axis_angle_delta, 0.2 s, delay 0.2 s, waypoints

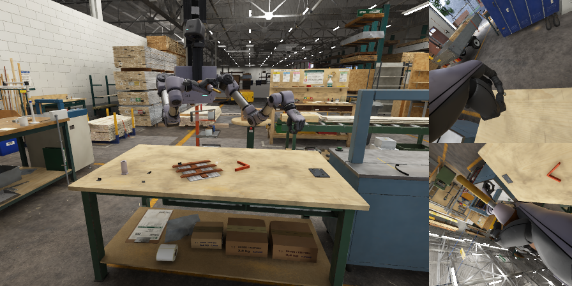R 539 25 1392, -2 80 60, -18 59 -79, 0, tips 35 63 104, 21 37 69, 5 36 69, -11 31 65, -25 29 62. L 601 450 1091, 0 -1 -100, -98 -18 0, 0, tips 16 -41 107, 21 -52 109, 5 -44 67, -12 -41 60, -27 -39 54. Base. Camera 1745 -279 1384, -94 23 -26, 24 97 0

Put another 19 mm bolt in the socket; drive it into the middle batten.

right position: 0.0 0.0 0.2; rotation: -0.87 0.49 0.01 0.9; thumb: -0.1 0.2 -0.1; index: 0.0 0.8 -1.1; middle: 0.1 1.0 -1.0; ring: -0.1 0.9 -1.2; little: -0.1 0.9 -1.4
left position: 0.0 0.0 0.1; rotation: 0.67 -0.42 0.61 0.4; thumb: 0.1 -0.3 -0.1; index: 0.0 0.4 -0.2; middle: 0.0 0.0 0.0; ring: 0.0 0.1 0.1; little: 0.0 0.1 0.1
base: -0.4 -0.2 0.7
